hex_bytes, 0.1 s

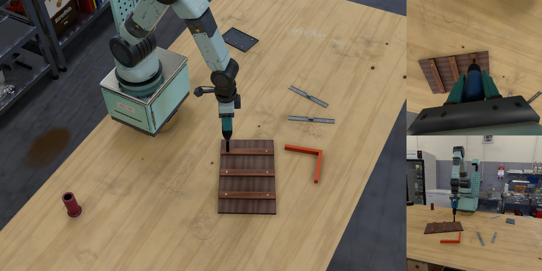R -1 1290 1130, 0 100 0, 1 0 100, 36. Camera 1465, -5 77 64, 100 6 0

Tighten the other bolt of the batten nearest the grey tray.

80C7F67F77F77F2800B98
